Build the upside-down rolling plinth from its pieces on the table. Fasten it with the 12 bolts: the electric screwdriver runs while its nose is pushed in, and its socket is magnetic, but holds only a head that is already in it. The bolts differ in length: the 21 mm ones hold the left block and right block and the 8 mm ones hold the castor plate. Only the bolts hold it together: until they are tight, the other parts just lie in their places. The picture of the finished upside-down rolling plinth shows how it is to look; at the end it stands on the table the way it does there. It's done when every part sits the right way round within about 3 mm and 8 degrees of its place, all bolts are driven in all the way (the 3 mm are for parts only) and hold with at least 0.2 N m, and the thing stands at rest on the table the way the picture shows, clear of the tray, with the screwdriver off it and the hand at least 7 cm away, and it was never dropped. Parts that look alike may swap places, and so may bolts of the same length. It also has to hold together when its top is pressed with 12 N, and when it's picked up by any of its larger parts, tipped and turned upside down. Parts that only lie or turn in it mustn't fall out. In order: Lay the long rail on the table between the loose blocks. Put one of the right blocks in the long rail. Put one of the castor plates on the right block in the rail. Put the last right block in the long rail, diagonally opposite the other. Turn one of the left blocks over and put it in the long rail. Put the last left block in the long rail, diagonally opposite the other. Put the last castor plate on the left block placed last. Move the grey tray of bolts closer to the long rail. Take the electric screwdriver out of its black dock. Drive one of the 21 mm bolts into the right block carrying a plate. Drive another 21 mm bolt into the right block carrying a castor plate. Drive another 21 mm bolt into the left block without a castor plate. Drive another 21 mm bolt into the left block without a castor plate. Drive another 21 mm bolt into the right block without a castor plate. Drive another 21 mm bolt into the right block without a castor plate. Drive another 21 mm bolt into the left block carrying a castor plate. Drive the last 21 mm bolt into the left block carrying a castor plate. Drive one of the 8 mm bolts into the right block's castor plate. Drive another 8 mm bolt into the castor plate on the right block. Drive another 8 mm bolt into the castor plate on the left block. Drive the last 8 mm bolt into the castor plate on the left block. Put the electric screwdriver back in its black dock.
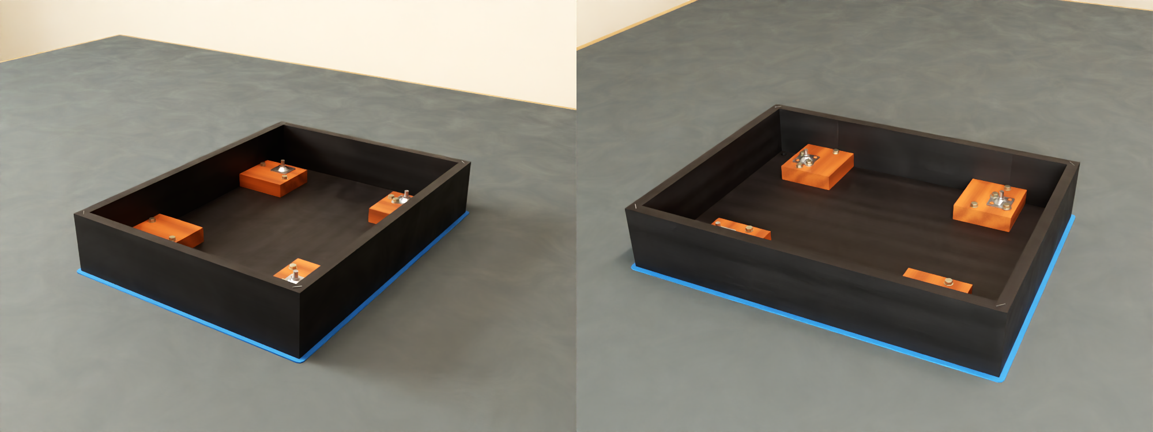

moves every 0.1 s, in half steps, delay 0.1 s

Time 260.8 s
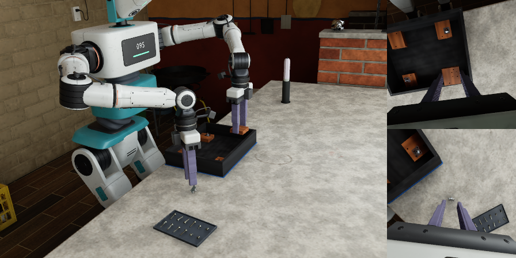C522 R491649509501600493530493405036e418567496 L538642588497600500551501586051e532552658

L499548503
L499534503
L500520500
L500510500
hold
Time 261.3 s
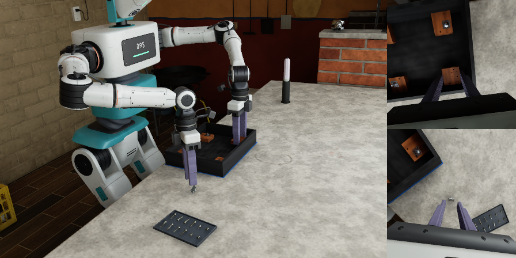C522 R491649509501600493530493405036e418567496 L538652588498600500550501587051e532557657

hold
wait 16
L501500497
L504502495
L506506494
L503508494
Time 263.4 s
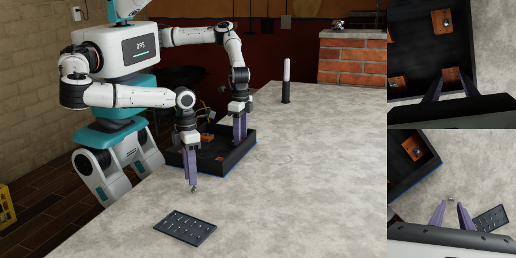C522 R491649509501600493530493405036e418567496 L539652587498600500550501587051e532557656

L502510495499500498500
L503510496
Le498498497
Re503498501 L501506497
hold
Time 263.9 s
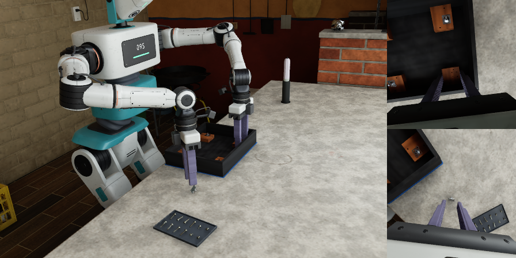C522 R491649510501600493530493405036e418567496 L539654587498600500550501587051e531557655

hold
hold
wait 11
L501506497499502498515
L501506497499502498511
hold
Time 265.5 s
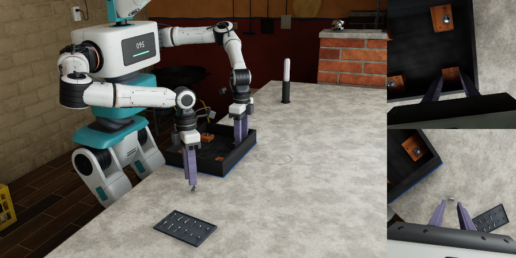C522 R491649509502600493530493405036e418567496 L539654587498600500550501587051e531557654

hold
L500502500500500500500
hold
hold
hold
